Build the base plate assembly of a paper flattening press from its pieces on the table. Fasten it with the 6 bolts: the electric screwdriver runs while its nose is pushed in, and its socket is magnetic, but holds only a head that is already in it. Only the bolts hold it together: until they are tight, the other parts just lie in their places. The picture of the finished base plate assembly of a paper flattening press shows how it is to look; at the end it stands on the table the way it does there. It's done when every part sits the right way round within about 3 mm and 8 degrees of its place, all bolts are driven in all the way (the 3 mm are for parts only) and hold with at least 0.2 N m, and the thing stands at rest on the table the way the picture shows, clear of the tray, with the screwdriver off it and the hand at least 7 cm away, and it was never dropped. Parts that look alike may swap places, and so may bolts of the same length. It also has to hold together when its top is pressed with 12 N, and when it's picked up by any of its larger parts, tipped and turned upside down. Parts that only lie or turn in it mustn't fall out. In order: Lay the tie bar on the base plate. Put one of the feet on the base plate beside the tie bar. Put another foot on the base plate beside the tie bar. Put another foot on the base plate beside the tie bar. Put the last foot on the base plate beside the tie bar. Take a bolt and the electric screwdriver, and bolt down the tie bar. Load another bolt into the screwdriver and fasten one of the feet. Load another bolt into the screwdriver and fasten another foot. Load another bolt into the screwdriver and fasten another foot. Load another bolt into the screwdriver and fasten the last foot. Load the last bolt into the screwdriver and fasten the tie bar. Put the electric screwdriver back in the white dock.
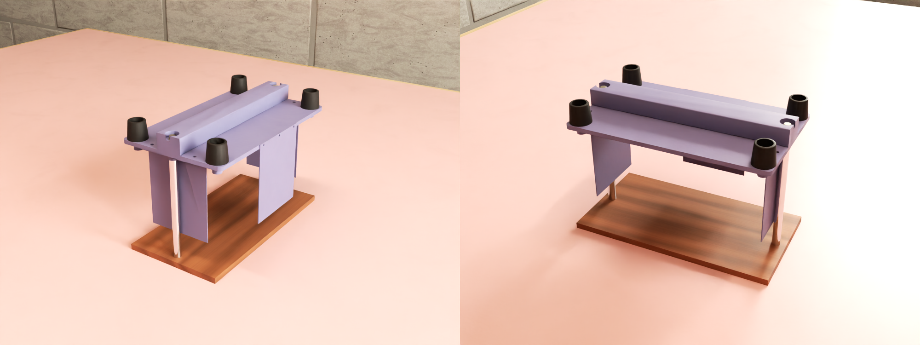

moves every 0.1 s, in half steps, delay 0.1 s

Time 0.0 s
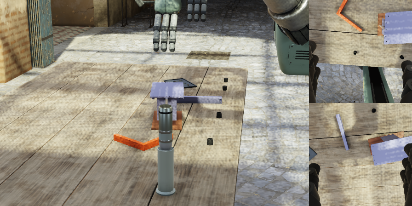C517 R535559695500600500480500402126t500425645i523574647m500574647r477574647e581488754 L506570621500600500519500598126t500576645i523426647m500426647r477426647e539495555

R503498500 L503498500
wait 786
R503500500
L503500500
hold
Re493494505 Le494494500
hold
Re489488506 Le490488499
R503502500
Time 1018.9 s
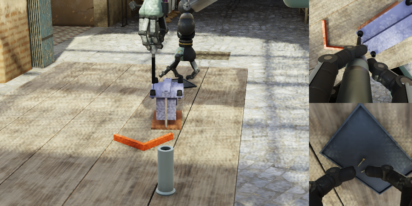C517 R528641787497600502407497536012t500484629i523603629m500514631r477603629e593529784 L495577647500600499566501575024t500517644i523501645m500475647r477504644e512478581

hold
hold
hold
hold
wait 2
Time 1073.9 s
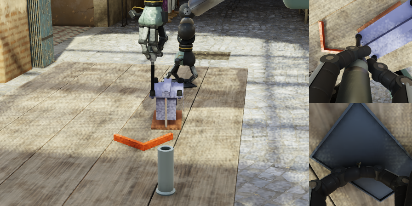C517 R528646788496600502407495536000t500492628i523590639m500504630r477597634e592532783 L495583647500600499566501575024t500516644i523506643m500474648r477506642e510491579

hold
hold
hold
hold
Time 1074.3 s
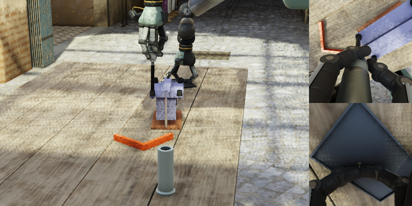C517 R528646788496600502407495536000t500492628i523590639m500504630r477597634e592532783 L495583647500600499566501575024t500516644i523506642m500474648r477506642e510491579

hold
Li500500501
hold
Lm500524492
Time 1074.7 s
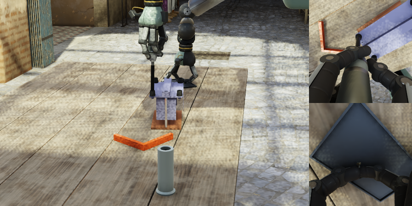C517 R528646788496600502407495536000t500492628i523590639m500504630r477597634e592532783 L495583647500600499566501575024t500516644i523506643m500474648r477506642e510491579

Li500501499r500501499
hold
hold
hold
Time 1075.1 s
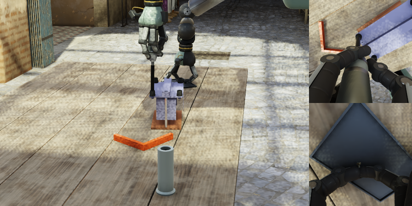C517 R528646788496600502407495536000t500492628i523590639m500504630r477597634e592532783 L495583647500600499566501575024t500516644i523506643m500474648r477507642e510491579

hold
hold
hold
Lr500500501
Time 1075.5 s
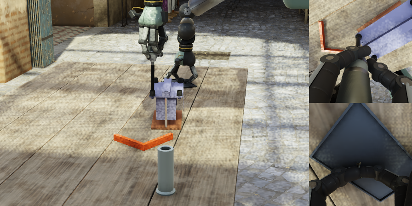C517 R528646788496600502407495536000t500492628i523590639m500504630r477597634e592532783 L495583647500600499566501575024t500516644i523506643m500474648r477507642e510491579

hold
hold
Lr500501499
hold
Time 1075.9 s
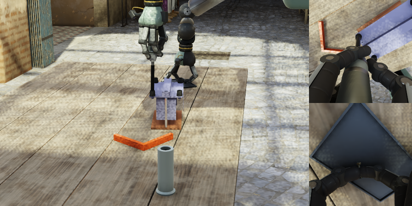C517 R528646788496600502407495536000t500492628i523590639m500504630r477597634e592532783 L495583647500600499566501575024t500516644i523506643m500474648r477506643e510491579

hold
hold
hold
hold
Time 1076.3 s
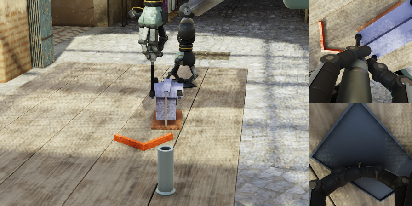C517 R528646788496600502407495536000t500492628i523590639m500504630r477597634e592532783 L495583647500600499566501575024t500516644i523506643m500474648r477506642e510491579

hold
hold
hold
hold
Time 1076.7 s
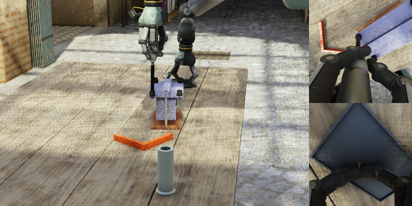C517 R528646788496600502407495536000t500492628i523590639m500504630r477597634e592532783 L495583647500600499566501575024t500516644i523506643m500474648r477506642e510491579

hold
hold
hold
Lm500524491r500500501
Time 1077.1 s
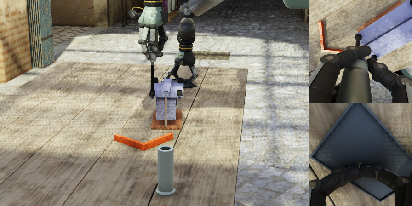C517 R528646788496600502407495536000t500492628i523590639m500504630r477597634e592532783 L495583647500600499566501575024t500516644i523506643m500474648r477506642e510491579

hold
L501496496
L501494496i500499500r500501499e500488506
L500490497
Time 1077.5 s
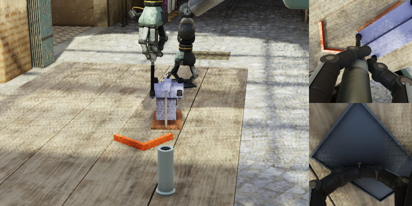C517 R528646788496600502407495536000t500492628i523590639m500504630r477597634e592532783 L495583646500600499566501575024t500516644i523506643m500474648r477506643e510490579

L501486499e503478508
L501478499t500482492i500501500e505470507
L503474497
L503476497m500525491e503474506
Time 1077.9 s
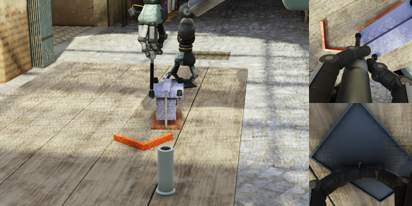C517 R528645788496600502407495536000t500492628i523590639m500504630r477597634e592532783 L495580646500600499566501575024t500516644i523505643m500474648r477506642e511485579

L503482497e505474507
L501486499e503478508
Le502482507
L506494497
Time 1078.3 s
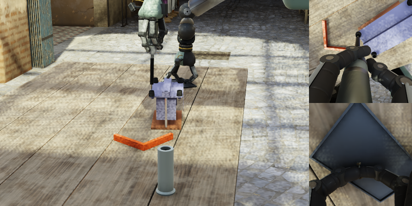C517 R528645788496600502407495536000t500492628i523590639m500504630r477597634e592532783 L495577646500600499566501575024t500516644i523505643m500474648r477506642e511480580

L508496494e504486501
L507496493
L505496494
hold
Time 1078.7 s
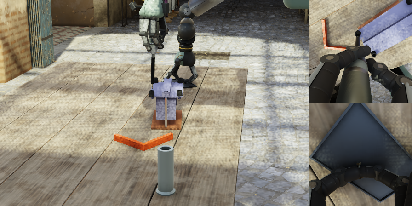C517 R528646788496600502407495536000t500492628i523590639m500504630r477597634e592532783 L496577645500600499566501575024t500516644i523505643m500474648r477506642e512478580

L501496496
hold
hold
hold
hold
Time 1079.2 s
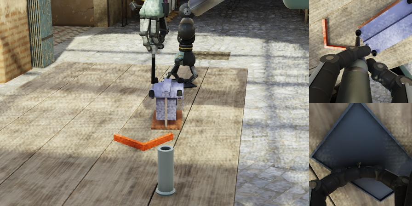C517 R528646788496600502407495536000t500492628i523590639m500504630r477597634e592532783 L496577645500600499566501575024t500516644i523505643m500474648r477506642e512478579

hold
hold
hold
hold
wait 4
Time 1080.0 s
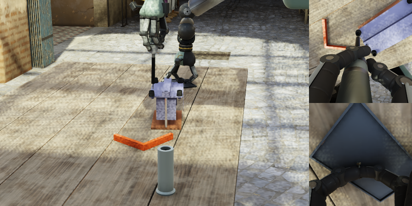C517 R528646788496600502407495536000t500492628i523590639m500504630r477597634e592532783 L496577645500600499566501575024t500516644i523505643m500474648r477506642e512478579

hold
hold
hold
hold
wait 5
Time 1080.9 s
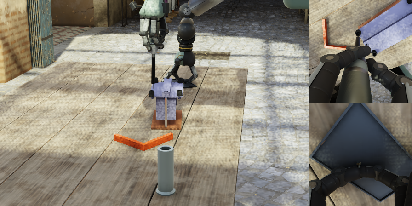C517 R528646788496600502407495536000t500492628i523590639m500504630r477597634e592532783 L496577645500600499566501575024t500516644i523505643m500474648r477506642e512478579

hold
hold
hold
hold
hold
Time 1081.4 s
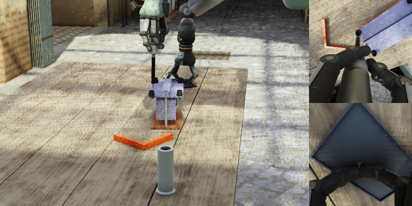C517 R528646788496600502407495536000t500492628i523590639m500504630r477597634e592532783 L496577645500600499566501575024t500516644i523505643m500474648r477506642e512478579

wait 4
Lt500483492
hold
hold
hold
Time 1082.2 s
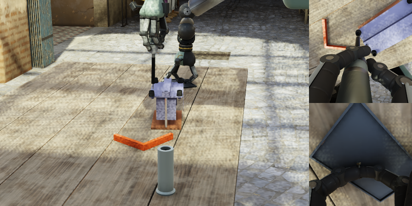C517 R528646788496600502407495536000t500492628i523590639m500504630r477597634e592532783 L496577645500600499566501575024t500516644i523506643m500474648r477506642e512478579

hold
Lr500501500
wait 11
Lr500501499
hold
hold
hold
hold
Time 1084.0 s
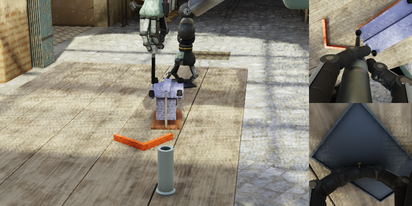C517 R528646788496600502407495536000t500492628i523590639m500504630r477597634e592532783 L496577645500600499566501575024t500516644i523506643m500474648r477506642e512478579

hold
hold
hold
hold
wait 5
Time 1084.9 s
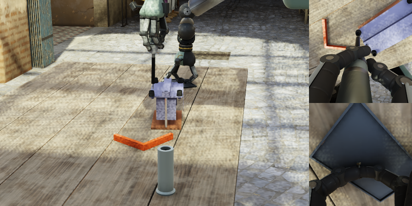C517 R528646788496600502407495536000t500492628i523590639m500504630r477597634e592532783 L496577645500600499566501575024t500516644i523505643m500474648r477506642e512478579

hold
Lt500483493
hold
hold
Lm500526490
hold
Lt500483492
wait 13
Lr500500501
hold
Lr500501500
Lr500501499
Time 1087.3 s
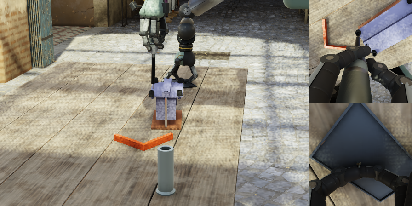C517 R528646788496600502407495536000t500492628i523590639m500504630r477597634e592532783 L496577645500600499566501575024t500516644i523505643m500474648r477506643e512478579

hold
hold
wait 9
L501498499
L500500500
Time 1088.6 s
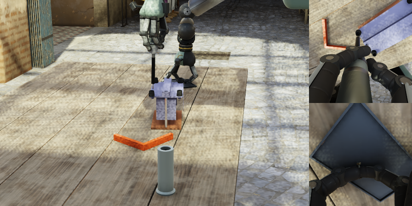C517 R528646788496600502407495536000t500492628i523590639m500504630r477597634e592532783 L496577645500600499566501575024t500516644i523505643m500474648r477506643e512478579

L497504503
L497506503
L499508501
L501508499
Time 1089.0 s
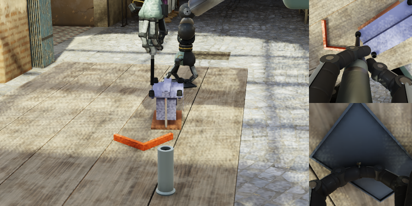C517 R528646788496600502407495536000t500492628i523590639m500504630r477597634e592532783 L495579646500600499566501575024t500516644i523505643m500474648r477506643e512480581

L501508499
L500504497
L501502496
L503500497
